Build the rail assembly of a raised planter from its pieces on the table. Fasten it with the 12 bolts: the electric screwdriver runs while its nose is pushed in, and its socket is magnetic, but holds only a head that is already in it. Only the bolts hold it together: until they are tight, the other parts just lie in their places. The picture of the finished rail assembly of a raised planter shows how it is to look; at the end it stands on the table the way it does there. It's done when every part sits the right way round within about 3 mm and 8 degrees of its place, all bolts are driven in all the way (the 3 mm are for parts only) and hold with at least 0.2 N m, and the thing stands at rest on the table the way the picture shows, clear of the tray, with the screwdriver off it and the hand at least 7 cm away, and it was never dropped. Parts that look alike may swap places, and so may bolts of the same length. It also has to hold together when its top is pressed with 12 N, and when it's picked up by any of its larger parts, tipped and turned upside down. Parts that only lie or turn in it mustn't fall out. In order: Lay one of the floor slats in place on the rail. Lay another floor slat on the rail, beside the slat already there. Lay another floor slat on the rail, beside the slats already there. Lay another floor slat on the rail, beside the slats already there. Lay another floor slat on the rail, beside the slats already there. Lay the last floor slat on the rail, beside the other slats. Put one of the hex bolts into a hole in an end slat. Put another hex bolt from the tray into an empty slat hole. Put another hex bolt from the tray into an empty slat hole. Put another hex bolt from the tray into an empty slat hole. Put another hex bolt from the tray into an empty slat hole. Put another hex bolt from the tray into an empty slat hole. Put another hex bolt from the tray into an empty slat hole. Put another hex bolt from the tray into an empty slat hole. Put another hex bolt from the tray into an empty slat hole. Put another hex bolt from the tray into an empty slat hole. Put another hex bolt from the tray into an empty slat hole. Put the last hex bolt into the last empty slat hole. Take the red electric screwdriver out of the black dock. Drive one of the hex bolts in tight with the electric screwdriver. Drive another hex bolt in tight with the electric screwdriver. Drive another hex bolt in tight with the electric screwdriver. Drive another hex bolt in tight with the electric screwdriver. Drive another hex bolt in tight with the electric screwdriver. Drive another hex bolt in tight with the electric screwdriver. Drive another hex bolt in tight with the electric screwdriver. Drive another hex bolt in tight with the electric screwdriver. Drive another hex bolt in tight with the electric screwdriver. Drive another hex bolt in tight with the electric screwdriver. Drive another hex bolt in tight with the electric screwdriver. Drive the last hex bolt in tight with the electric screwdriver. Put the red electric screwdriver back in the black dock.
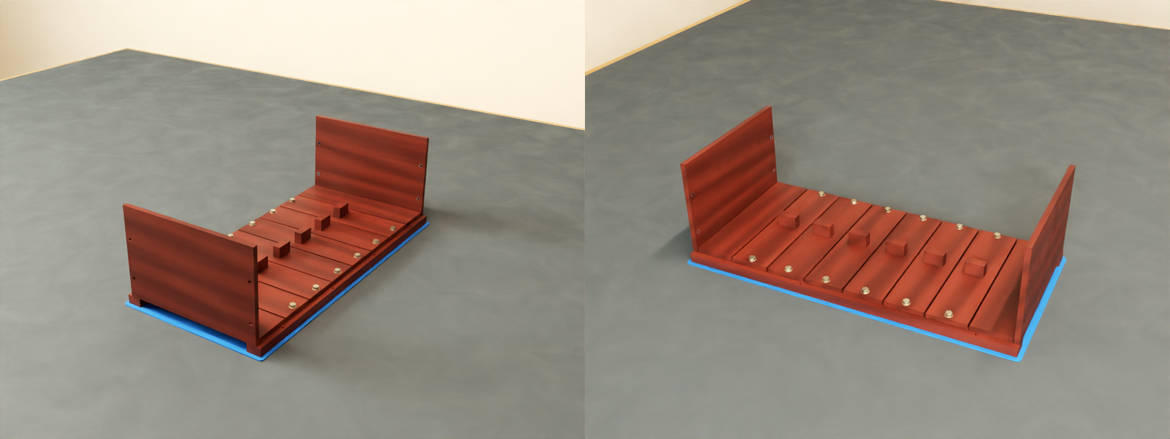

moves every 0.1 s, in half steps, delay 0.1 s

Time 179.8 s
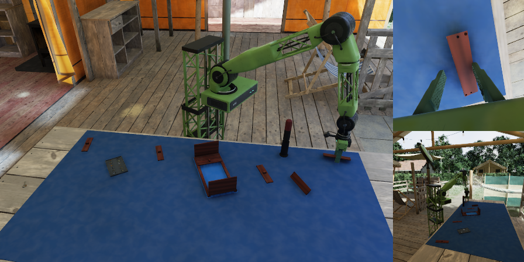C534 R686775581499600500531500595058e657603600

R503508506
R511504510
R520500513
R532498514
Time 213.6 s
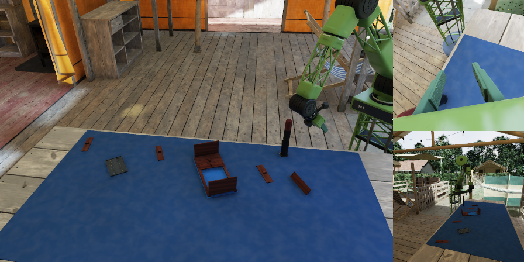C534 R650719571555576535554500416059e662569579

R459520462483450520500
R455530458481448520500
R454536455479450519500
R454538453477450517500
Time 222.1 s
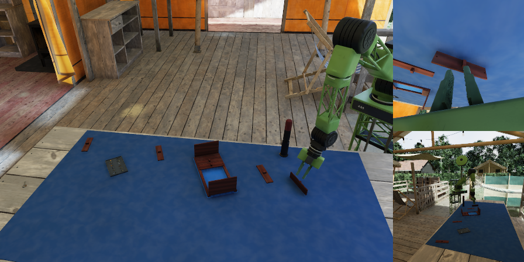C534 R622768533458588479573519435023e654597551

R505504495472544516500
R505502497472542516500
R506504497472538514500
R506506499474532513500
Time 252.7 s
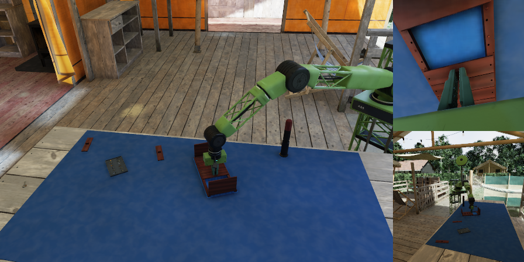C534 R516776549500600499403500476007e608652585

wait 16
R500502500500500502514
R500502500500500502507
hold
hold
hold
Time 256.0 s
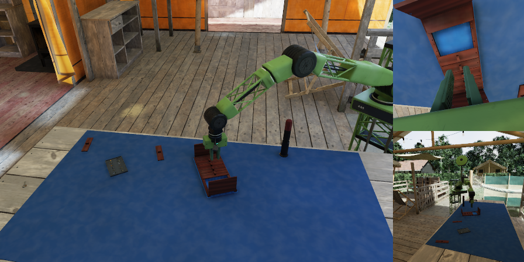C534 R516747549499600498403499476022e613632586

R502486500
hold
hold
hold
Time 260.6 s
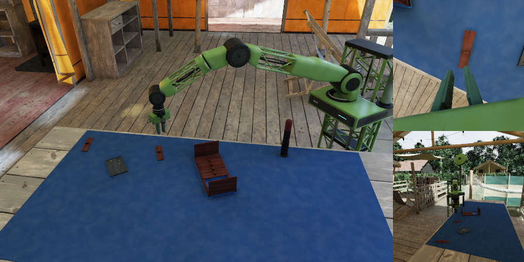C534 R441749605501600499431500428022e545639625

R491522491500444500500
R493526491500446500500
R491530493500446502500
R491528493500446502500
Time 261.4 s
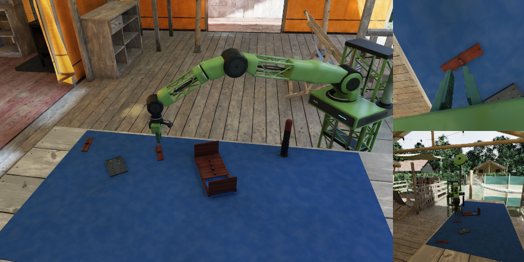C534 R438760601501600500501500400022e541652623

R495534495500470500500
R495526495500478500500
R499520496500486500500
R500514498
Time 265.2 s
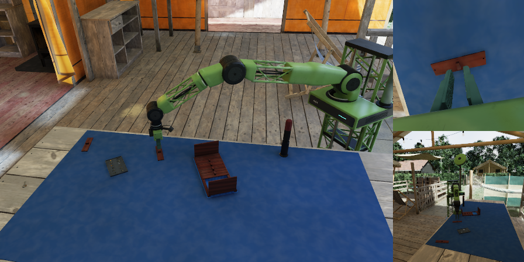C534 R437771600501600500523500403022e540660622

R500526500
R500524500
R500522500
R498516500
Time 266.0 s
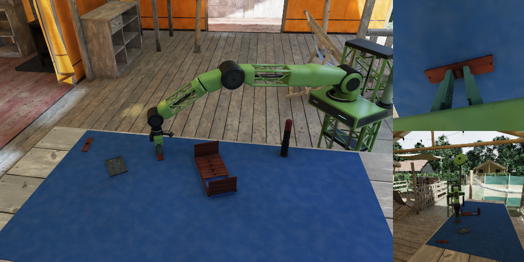C534 R437778600501600500523500403008e539665622

R500500500
hold
hold
hold
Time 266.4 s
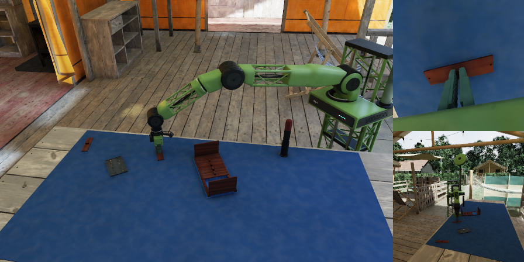C534 R437778600501600500523500403007e539665622

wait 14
R500498500
R502490498500496500500
R507478495500492500500
R520464485500484500500
R536456475500476500500
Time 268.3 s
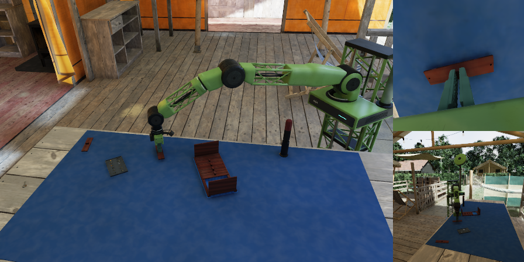C534 R439774599500600500529500404007e540659621

R553456463500468498500
R565460452500462498500
R570464447500460500500
R572468445500460500500
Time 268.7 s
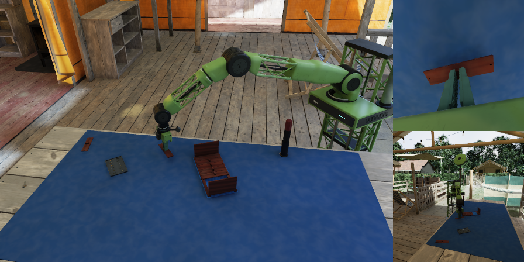C534 R453765589500600500554500416007e546640614

R574476443500460498500
R578482444500460498500
R580488444500460498500
R580492444500460498500
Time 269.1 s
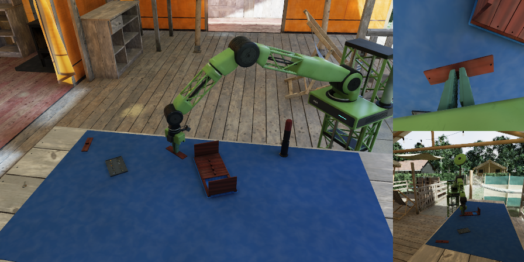C534 R472761575500600501579500439007e554626606

R578496442500460500500
R579494440500460500500
R579496438500460498500
R579504438500460498500
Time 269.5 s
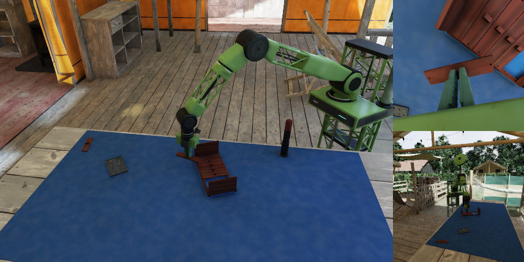C534 R489761562500600501594500466007e562617596

R578508444500460500500
R580510448500460500500
R578516448500460498500
R572520445500462498500
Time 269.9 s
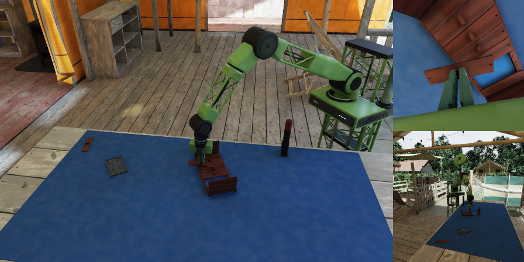C534 R506764550500600501600500496007e570612586

R568526447500464500500
R559530451500466500500
R547534464498474500500
R534534474498480500500
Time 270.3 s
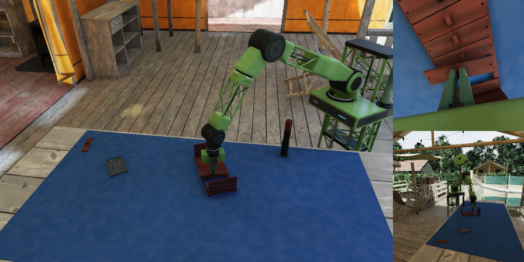C534 R517770542500600501599500517007e574613577

R520528487500486500500
R509520493500492498500
hold
R500504500500500500500
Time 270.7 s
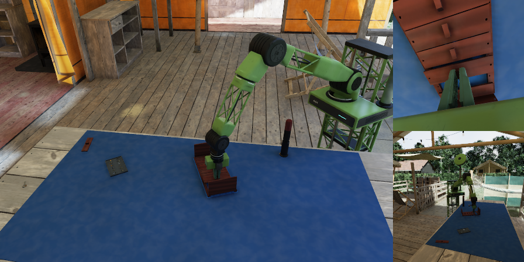C534 R520774540500600501597500524007e574616574

hold
hold
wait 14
R500500502
R501504504498498500500
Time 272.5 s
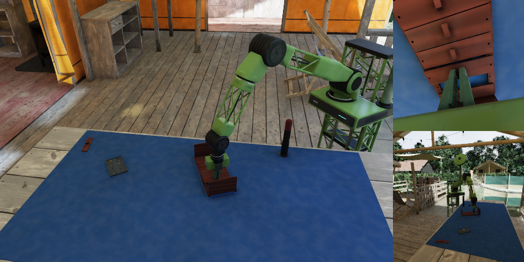C534 R520774540500600501597500523007e574616574

R502506502
R500508500
R500508500
hold
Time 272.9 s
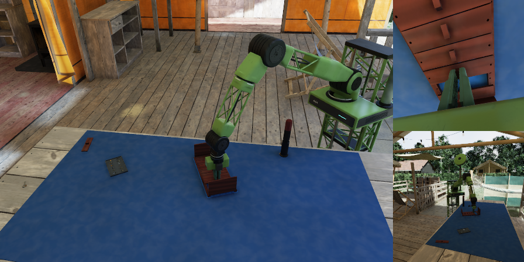C534 R520776540500600500597500524007e573617574

hold
hold
hold
hold
hold
hold
hold
hold
hold
R498502502
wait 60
R500502502500500500515
R500502502500500500507
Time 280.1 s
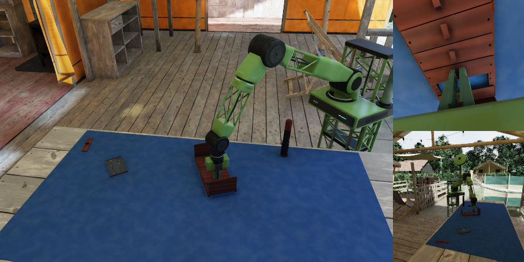C534 R520776540500600500597500524014e573617575

hold
hold
R500498500
R498492500
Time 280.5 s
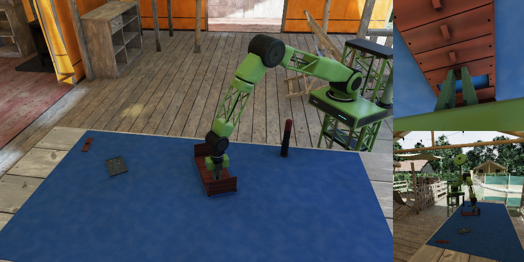C534 R520776541500600500597500524014e573617575

R498484500
R500478500
R500470500
R500452500
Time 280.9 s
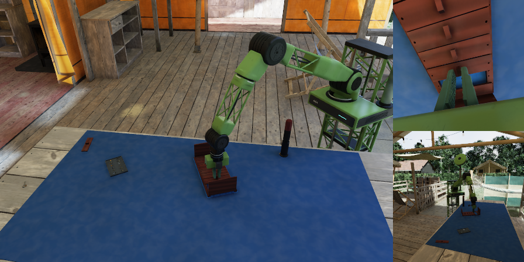C534 R520771540500600500597500524014e575613576

R500442502502500500508
R500446500
R500464500500500500500
R500482500
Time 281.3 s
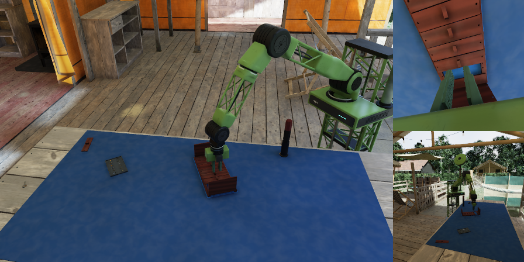C534 R520760541500600500597500524022e578605577

hold
hold
hold
hold
hold
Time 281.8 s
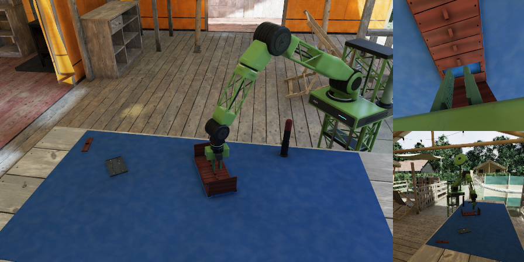C534 R520760541500600500597500524022e578605578

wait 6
B503498499
B508494498
B515489497
B521485495
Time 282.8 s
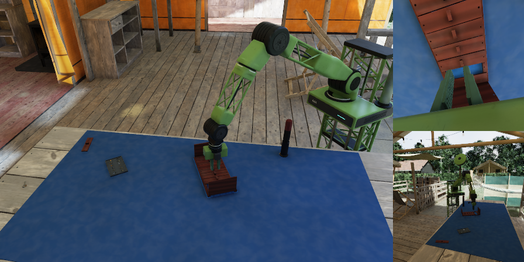C534 R515760542500600500597500524022e574605579

B526481494
B530478493
B535475492
B540472491
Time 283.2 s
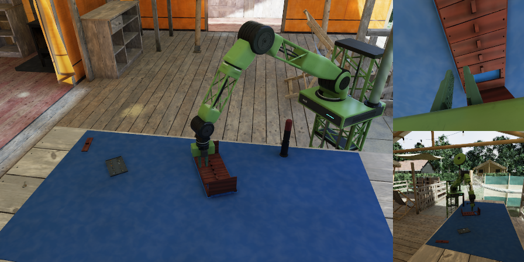C534 R494760550500600500598500521022e557605585

B545469490
B549467489
B552465488
B554464488
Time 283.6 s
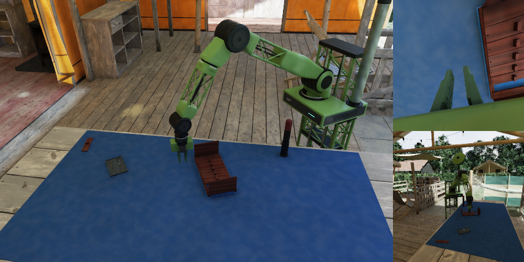C534 R464760562500600500598500518022e529605594

B557463487
B559462487
B561462487
B562463487
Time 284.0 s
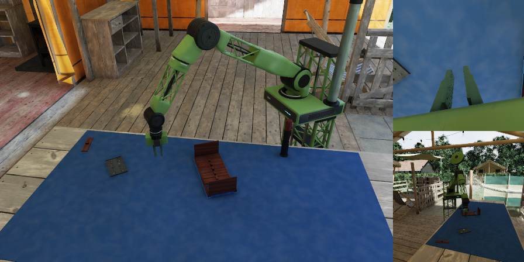C534 R434760573500600500599500514022e496605605

B562464487
B561465487
B560466487
B559467487
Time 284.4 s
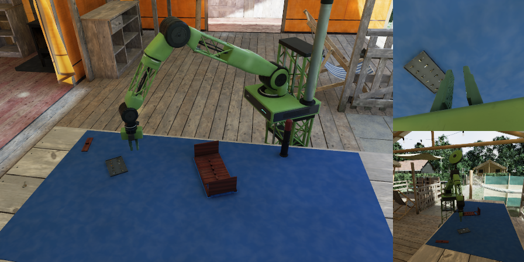C534 R399760587500600500599500511022e463605615

B557469488
B554472489
B550475489
B545477490
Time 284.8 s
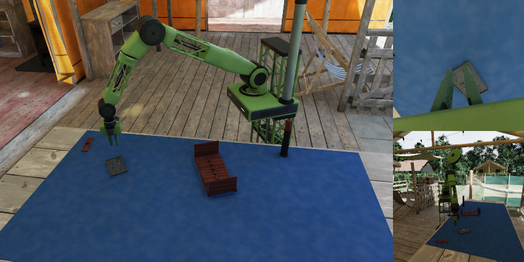C534 R366760600500600500600500507022e434605625

B541479491
B537482493
B531485494
B525489495
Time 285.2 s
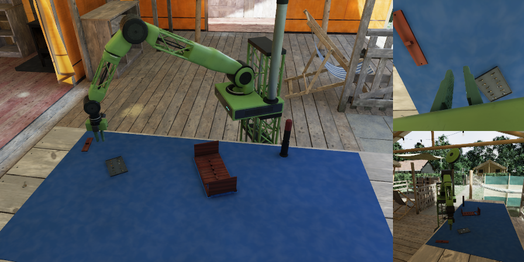C534 R350760607500600500600500505022e414605632

B519492496
B513494497
B506497498
hold
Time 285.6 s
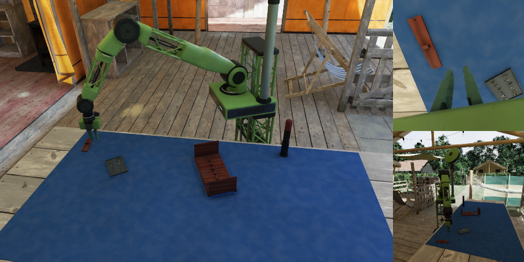C534 R342760610500600500600500504022e407605634

hold
hold
hold
hold
hold
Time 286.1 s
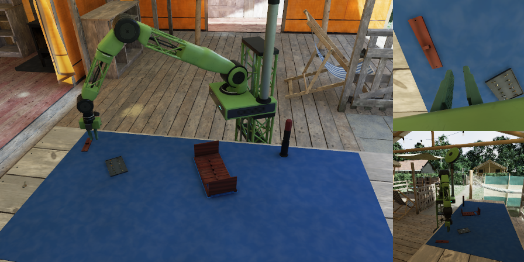C534 R343760610500600500600500504022e408605634

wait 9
R500494500500504500500
R498488502500512500500
R495486505500522500500
R491488509500532500500
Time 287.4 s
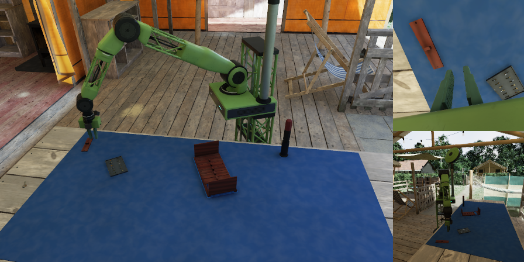C534 R342758610500600500600500495022e408604635

R484488512500542500500
R478490515500550500500
R476494517500554500500
R476500517500556500500
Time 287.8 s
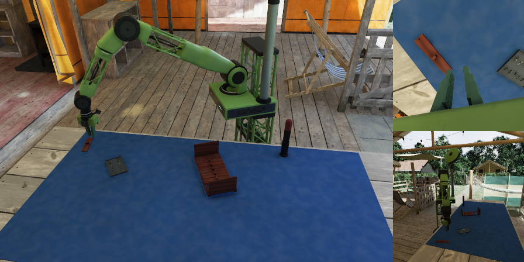C534 R338756613500600500592500460022e407604638

R476506517500556500500
R473510519500556500500
R473510521500556500500
R475510519500554500500
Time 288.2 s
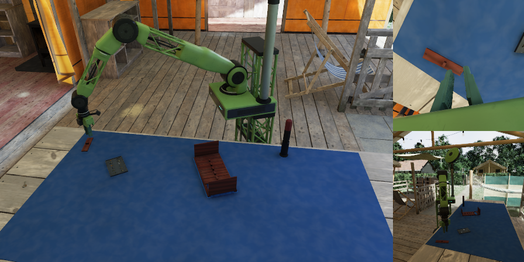C534 R332757617500600500566500425022e404608640

R476514517500554500500
R476520517500556500500
R478524515500552500500
R480524513500546500500
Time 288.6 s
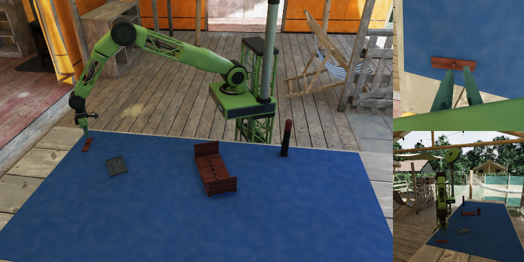C534 R326761621501600500531500405022e401613643

R482526512500540500500
R485528510500532500500
R491526505500520500500
R498518502500512500500
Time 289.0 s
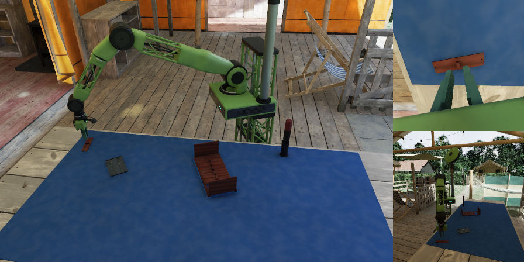C534 R323768623501600500506500400022e397618644

R500508500500506500500
R500504500500502500500
hold
hold
hold
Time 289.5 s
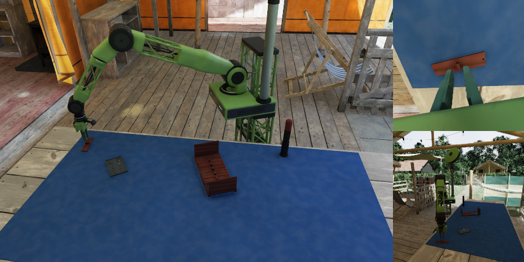C534 R323768623501600500505500400022e397619644

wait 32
R500502500
R498516500
R496530501
R496536501500502500500
R498532500
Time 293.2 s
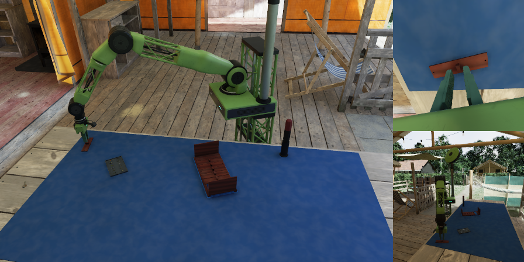C534 R323774623501600500504500400022e395624644

R500526500
R500520500
R500510500
R500506500500500500478
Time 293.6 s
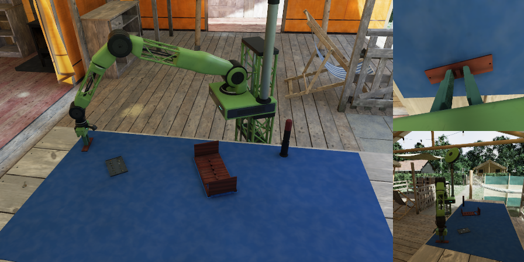C534 R322778623501600500504500400022e394627643

hold
hold
hold
hold
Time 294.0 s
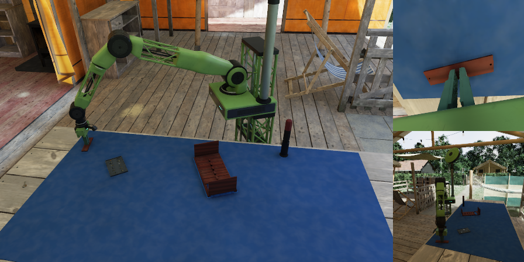C534 R322778623501600500504500400007e394627643

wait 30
R500496500
R500486500
R500468500
R500448500
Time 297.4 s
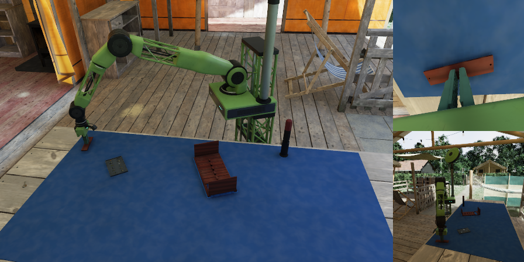C534 R322773623501600500504500400007e395624643

R502440498
R500446498
R500464500
R500484500
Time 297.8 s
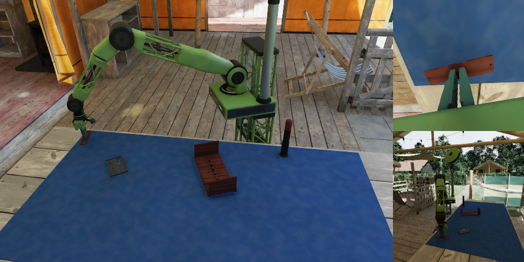C534 R323764623501600500504500400007e398617644

R500494500
hold
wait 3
B499500501
B495502505
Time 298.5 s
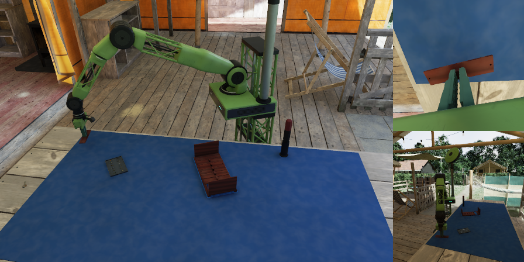C534 R323763623501600500504500400007e399616644

R500500500 B487506511
B479510519
B471514526
B464517532
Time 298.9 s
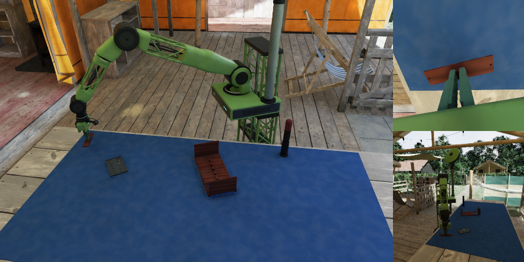C534 R336763608501600500509500400007e410616634

B458521537
B453526542
B449531547
B447534551
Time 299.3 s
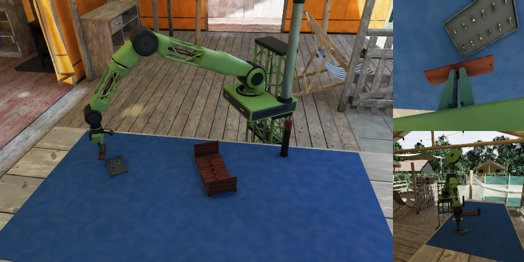C534 R370763576501600500521500402007e441616610

B445537553
B445541554
B447545554
B449546553
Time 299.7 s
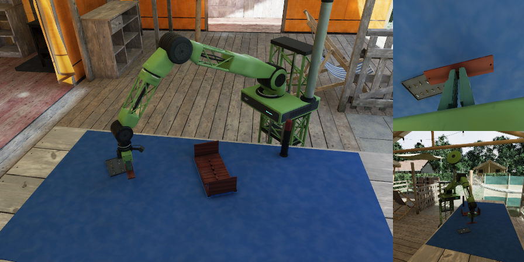C534 R420763535501600500537500407007e484616581

B452545552
B457545550
B462544546
B467540541
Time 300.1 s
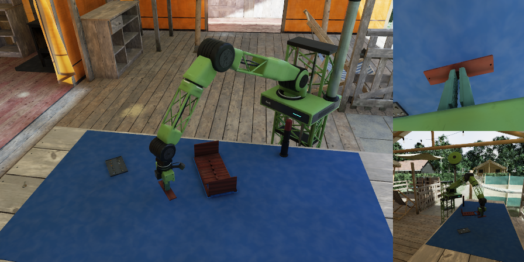C534 R471764502501600501551500414007e528616556

B473536536
B479531531
B483525525
B488518518
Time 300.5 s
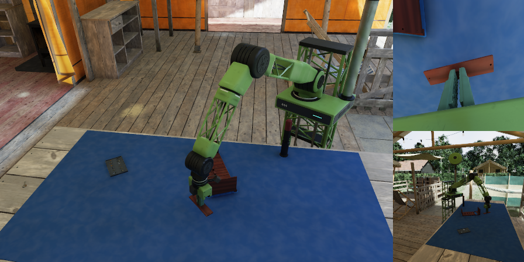C534 R508763481501600501559500420007e557616542

B493510510
hold
hold
hold
